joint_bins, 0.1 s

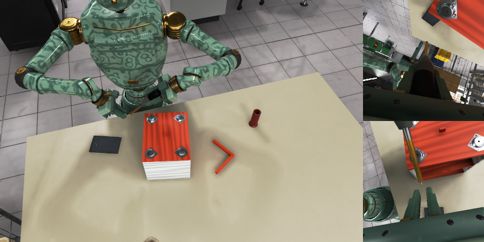R joints 95 34 -82 108 -105 78 -40, 460 -15 250, 0 53 -85, 100 0 0, 14. L joints 74 56 -53 114 136 -68 -6, 462 105 344, 7 -88 -48, 97 18 -19, 36. Torso joints 295. Base. Camera 1204 206 1219, -58 3 -82, 7 100 -2

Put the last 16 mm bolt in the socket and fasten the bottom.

130 134 121 129 127 130 98 38 134 129 127 128 131 123 133 61 128 128 128 128
